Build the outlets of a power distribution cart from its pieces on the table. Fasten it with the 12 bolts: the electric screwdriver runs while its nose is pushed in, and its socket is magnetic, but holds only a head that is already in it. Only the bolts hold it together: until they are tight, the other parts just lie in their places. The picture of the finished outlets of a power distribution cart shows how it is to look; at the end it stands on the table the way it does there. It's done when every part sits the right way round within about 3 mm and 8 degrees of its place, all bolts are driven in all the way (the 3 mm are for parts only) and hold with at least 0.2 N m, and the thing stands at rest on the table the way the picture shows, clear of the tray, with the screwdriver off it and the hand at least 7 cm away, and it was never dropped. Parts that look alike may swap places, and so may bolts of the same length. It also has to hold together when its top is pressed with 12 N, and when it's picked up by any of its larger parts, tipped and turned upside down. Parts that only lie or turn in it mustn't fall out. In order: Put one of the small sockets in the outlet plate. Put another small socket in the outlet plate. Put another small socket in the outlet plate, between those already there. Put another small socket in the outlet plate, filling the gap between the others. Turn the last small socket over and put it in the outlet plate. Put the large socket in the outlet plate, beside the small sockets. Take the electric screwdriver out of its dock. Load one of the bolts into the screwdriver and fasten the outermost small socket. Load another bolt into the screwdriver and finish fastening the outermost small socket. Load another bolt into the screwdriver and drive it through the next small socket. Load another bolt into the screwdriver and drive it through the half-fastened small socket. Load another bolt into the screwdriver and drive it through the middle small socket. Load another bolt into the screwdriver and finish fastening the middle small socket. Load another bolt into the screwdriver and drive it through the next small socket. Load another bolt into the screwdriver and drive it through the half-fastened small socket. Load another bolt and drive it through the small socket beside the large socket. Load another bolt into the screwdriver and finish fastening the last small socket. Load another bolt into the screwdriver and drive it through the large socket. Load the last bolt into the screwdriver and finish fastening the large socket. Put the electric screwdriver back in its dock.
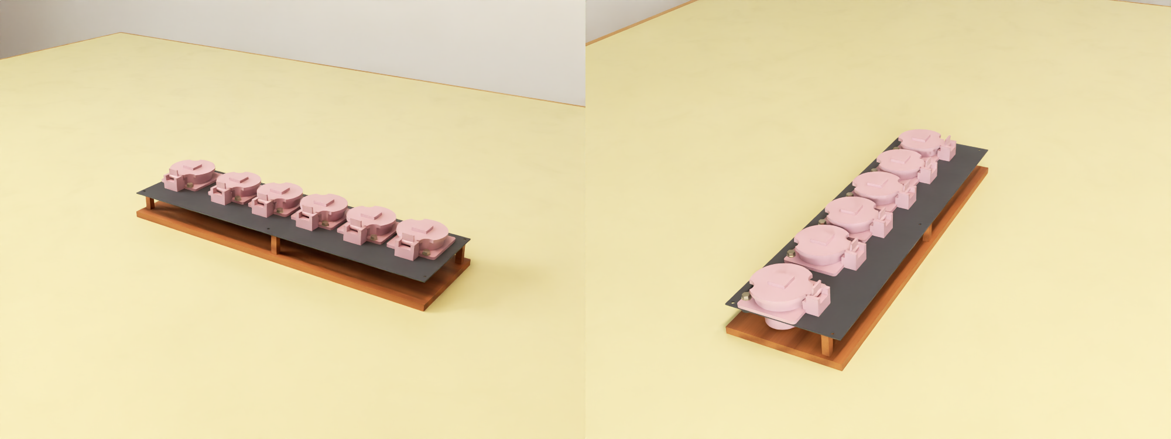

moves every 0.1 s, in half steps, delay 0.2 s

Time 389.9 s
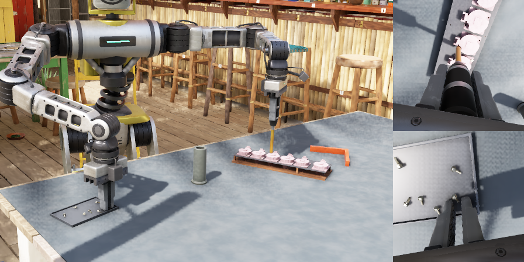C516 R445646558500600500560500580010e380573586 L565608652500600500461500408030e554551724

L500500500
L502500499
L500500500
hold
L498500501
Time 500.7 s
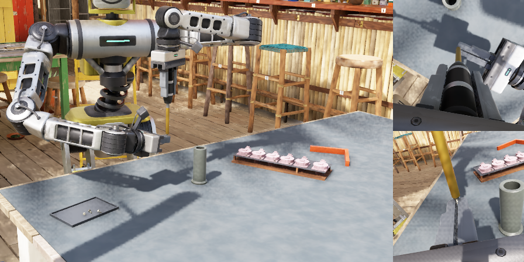C516 R481615614560519578579500439002e382597599 L481582613500600500445500417030e540539653

L498500501500598500500
L498500501500592500500
L498500501500576500500
L500500500500542500500
L500500500502482499500
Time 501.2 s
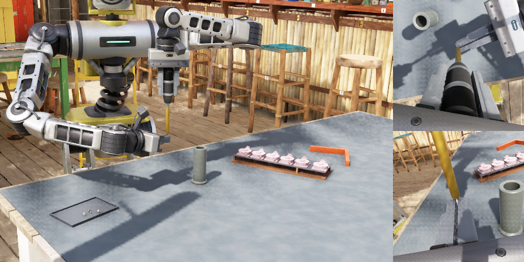C516 R481615614560519578579500439002e382597599 L481582613500600499401500488030e540542652

L500498500502432499500e500486503
Re499496498 L501498502500408500500
L501498502500404500500
L501498502500404500500
L500500500502408499500
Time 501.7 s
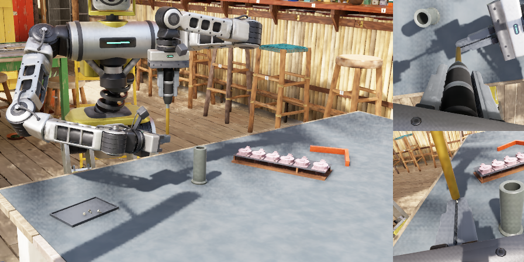C516 R481615614560519578579500439002e382597599 L481583613500600500406500465030e540541653

L502500499500420500500
L500500500500440500500
L500500500500468500500
hold
hold
